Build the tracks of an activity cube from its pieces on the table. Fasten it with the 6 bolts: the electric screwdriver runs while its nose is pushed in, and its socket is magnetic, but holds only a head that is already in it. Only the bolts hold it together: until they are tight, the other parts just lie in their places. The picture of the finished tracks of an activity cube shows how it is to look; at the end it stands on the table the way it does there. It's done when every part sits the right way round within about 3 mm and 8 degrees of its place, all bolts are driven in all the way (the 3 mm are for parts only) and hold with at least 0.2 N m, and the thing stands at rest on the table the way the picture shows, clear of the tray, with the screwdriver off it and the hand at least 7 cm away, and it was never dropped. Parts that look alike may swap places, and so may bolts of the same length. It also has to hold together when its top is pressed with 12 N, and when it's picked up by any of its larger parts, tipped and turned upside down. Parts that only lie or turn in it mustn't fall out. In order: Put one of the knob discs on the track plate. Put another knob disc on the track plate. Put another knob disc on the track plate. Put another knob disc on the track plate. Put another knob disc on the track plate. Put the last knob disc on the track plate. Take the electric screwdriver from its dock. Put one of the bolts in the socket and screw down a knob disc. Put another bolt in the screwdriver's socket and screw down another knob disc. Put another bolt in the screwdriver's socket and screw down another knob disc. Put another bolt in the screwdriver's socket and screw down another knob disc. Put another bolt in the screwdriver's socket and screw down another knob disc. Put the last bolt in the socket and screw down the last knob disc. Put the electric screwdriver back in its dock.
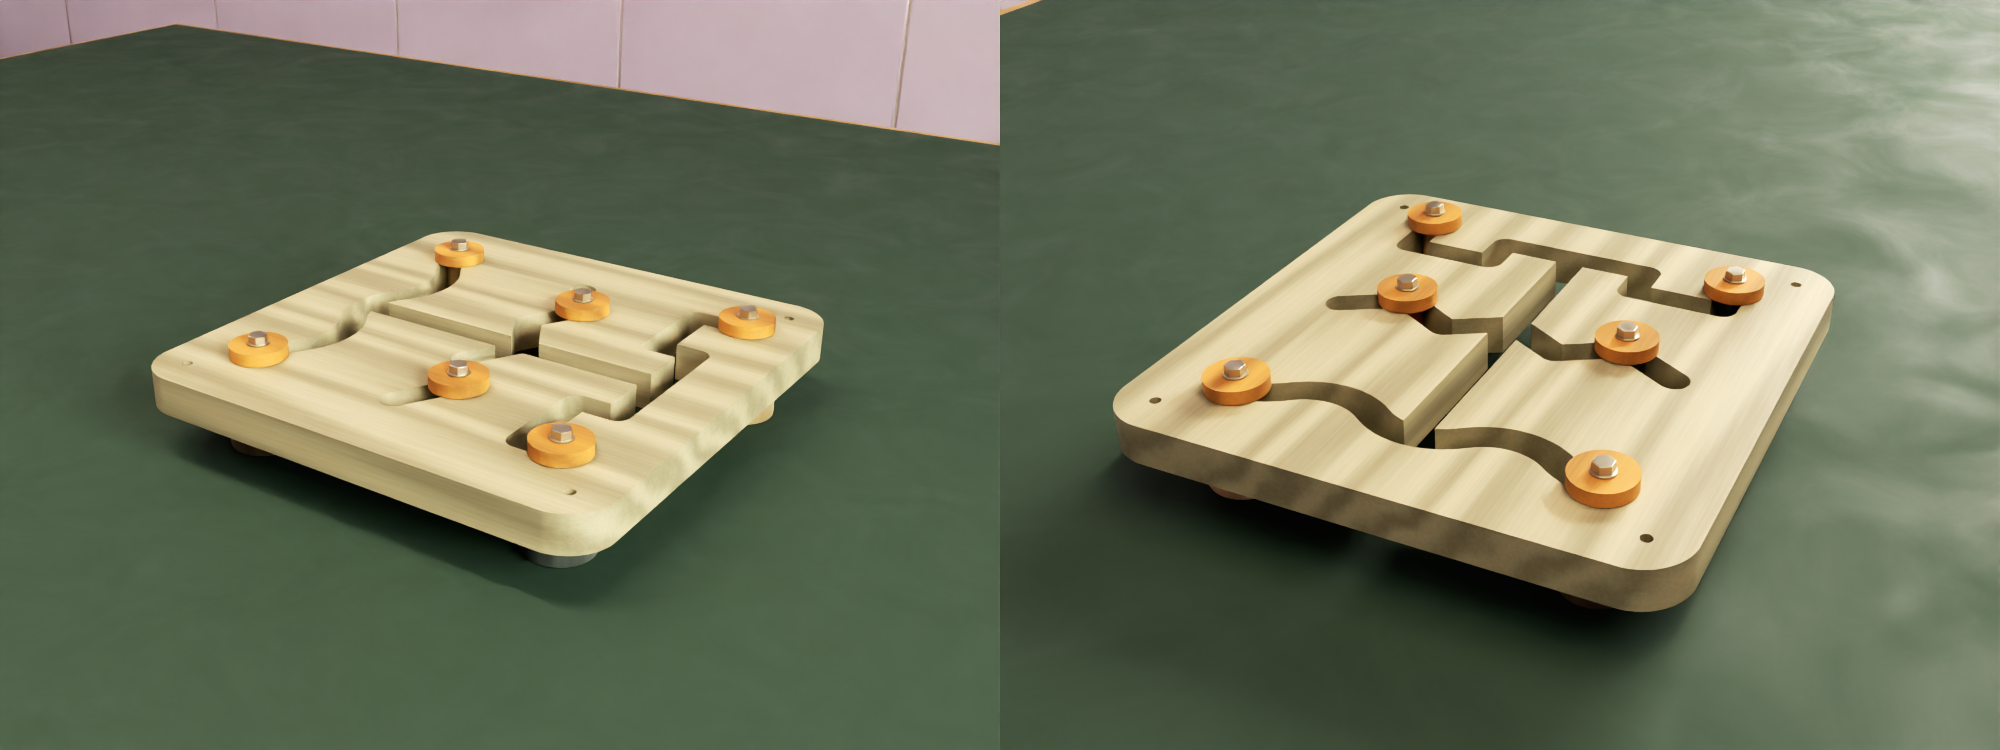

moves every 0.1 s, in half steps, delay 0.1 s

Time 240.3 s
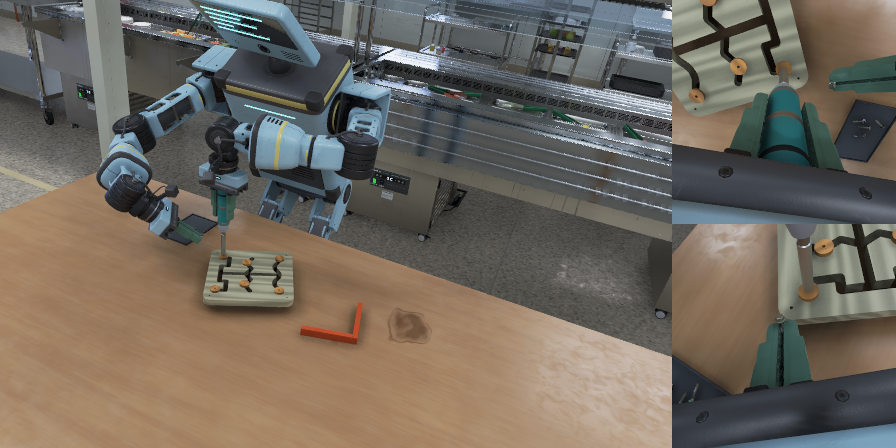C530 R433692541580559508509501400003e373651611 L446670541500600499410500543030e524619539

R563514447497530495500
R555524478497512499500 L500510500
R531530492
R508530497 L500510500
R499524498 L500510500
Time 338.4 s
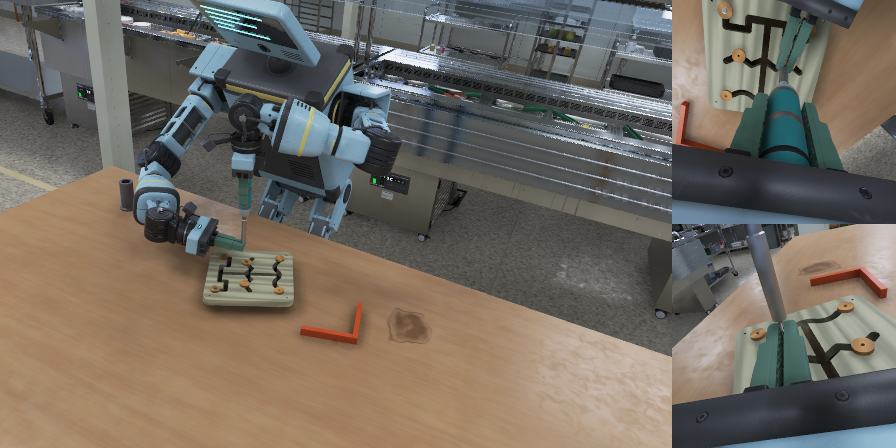C530 R461686535599512491491501400003e386670613 L460653535499600500496500600030e536615539

hold
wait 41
R500500500500500500515
R502500499500500500510
R503500501
hold
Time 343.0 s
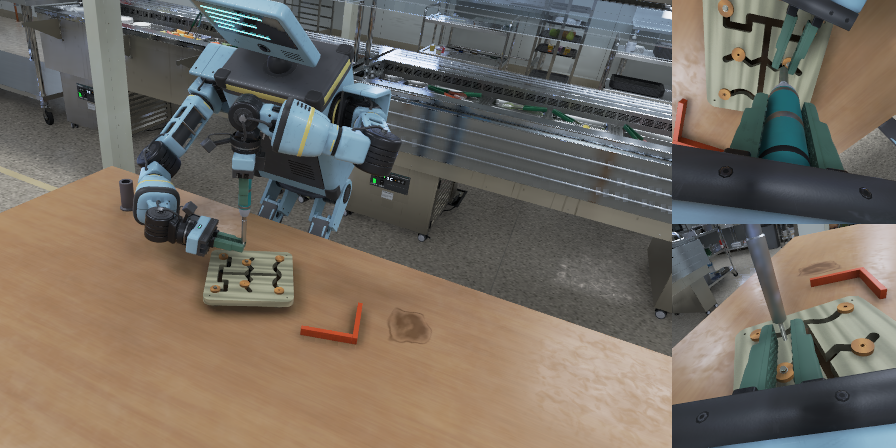C530 R461686535599512491491501400013e387669613 L460653535500600500496500600030e536615539

R494500502
R482500502
R464502504501502502500 L501498497500496500500
R443504508502504506500 L502500492500488500500
R429506515503508519500 L502502482500474500500
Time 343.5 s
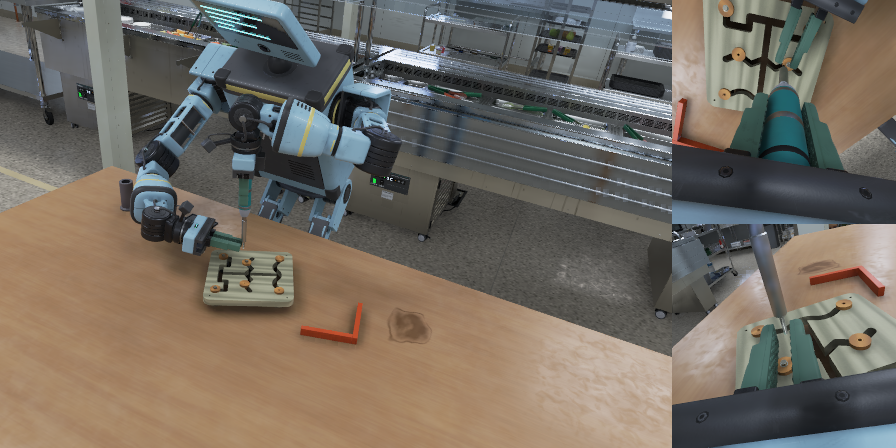C530 R456686535599513490490501401013e382669616 L460653534499600500493500600030e536615539

R425506525506516539500 L504504473500458500500e506496501
R434508534509524554517 L507504467500448500500
R446510538513528561500 L510504465500444500500
R457514540520528563500 L509508463500442500500
R465508537522532560500e450386497 L508506461500444500500
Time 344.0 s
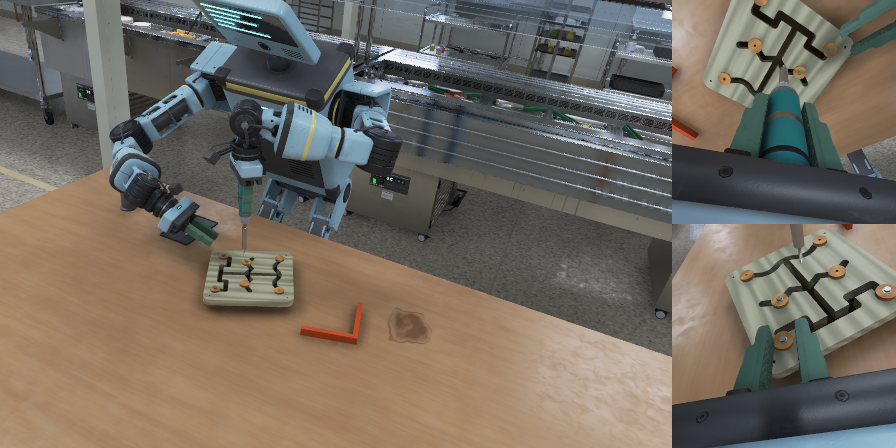C530 R438689544580555475470501405030e358650625 L462655526500600500451500587030e537615540

R467510538524536551500 L508508461500446500500e502498499
R467510538526540547500e490410485 L508510464500448500500
R469508537526548540500 L505514468498452501500e500504500
R473500532525556534500e513444480 L503516467498454501500
R474514541530566528500 L506534477502466499500
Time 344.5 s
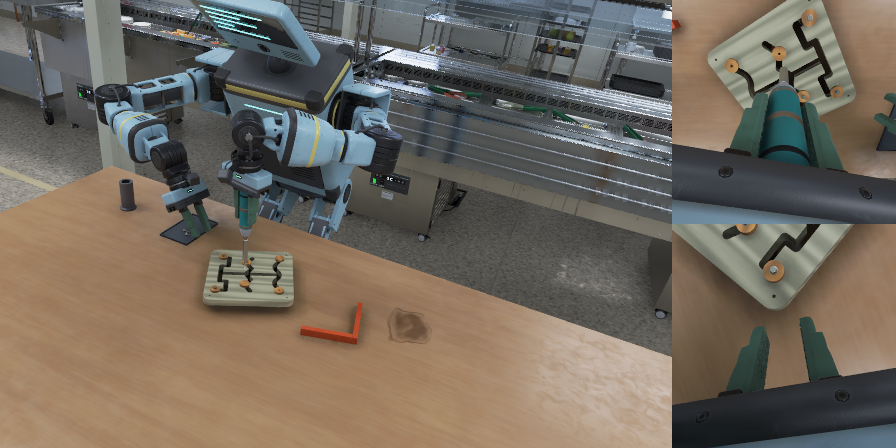C530 R430691554536588470436500423030e355629621 L464658516499600499416500554030e536617539

R474502536530576524500 L501522487500484500500
R475498538527582516500 L501512497
R477500539525586510500
R481500536521588503500 L500500500
R483500533517590501500 L500500500500500500500
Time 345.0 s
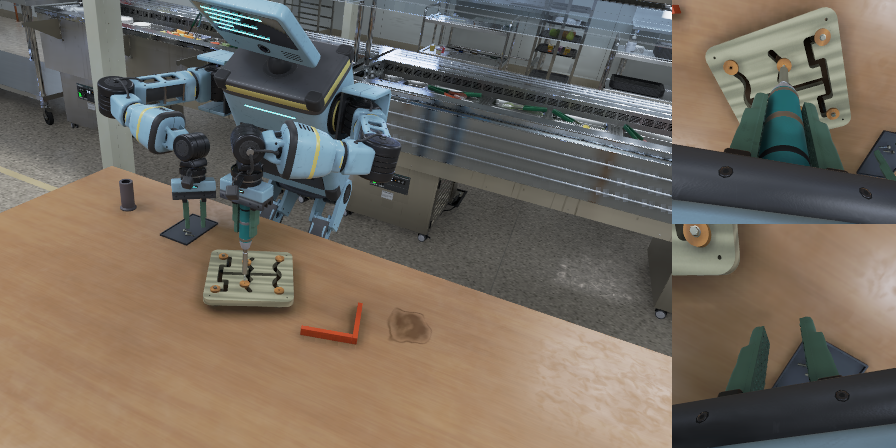C530 R423691564502598481401500487030e359625617 L464663513500600500410500543030e536619539

R485502531513590498500e503498498
R486502530511590498500
R485502529508588497500
R488506529507588496500
R490506528504586495500
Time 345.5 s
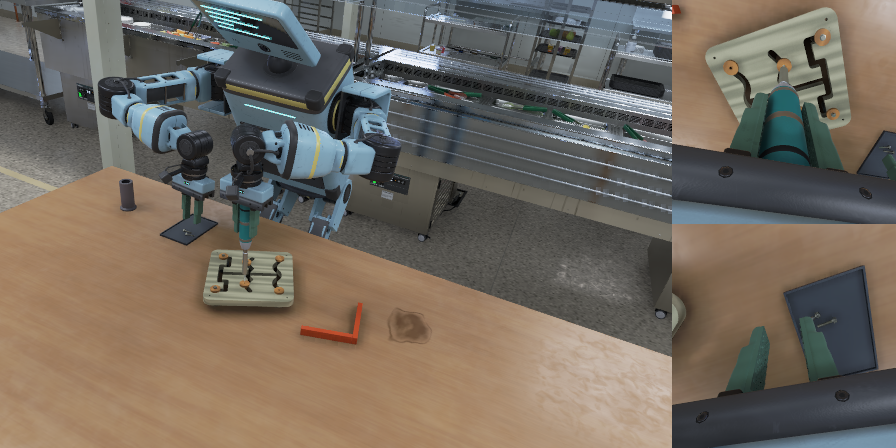C530 R419692572494600493424500565030e358627618 L464663513500600500410500543030e537618539

R490508525504584495500e488508515
R489512524503582493500
R489518524503582493500 L500498500
R491530523501572494500
R492540517499558496500
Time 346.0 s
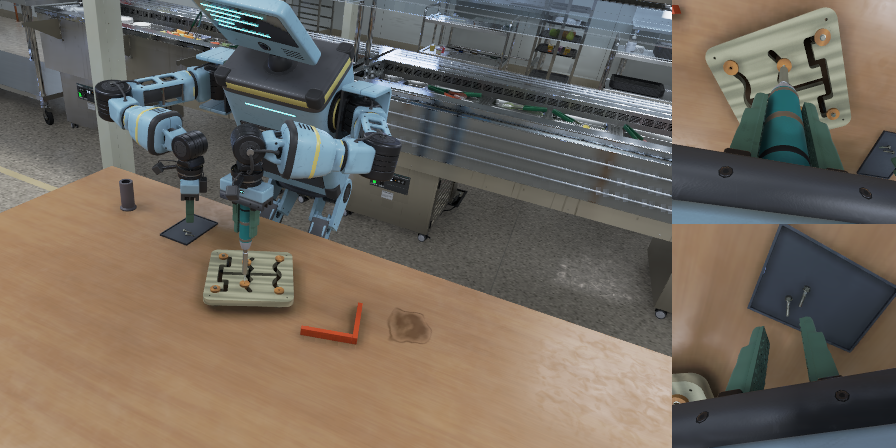C530 R417696579497600500492500600030e354632623 L464663513500600500410500543030e537618539

R496542512501536497500e492522510
R498534504501516497500
R498520501
R500508500500500500500
hold
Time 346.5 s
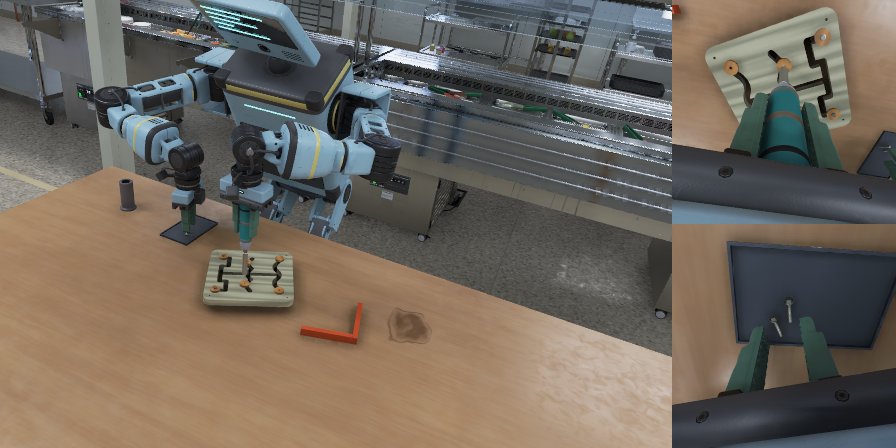C530 R416704580500600501515499599030e353636625 L464663513500600500410500543030e537618539

hold
hold
hold
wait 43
R500504500500496500500
R500508500500494500500
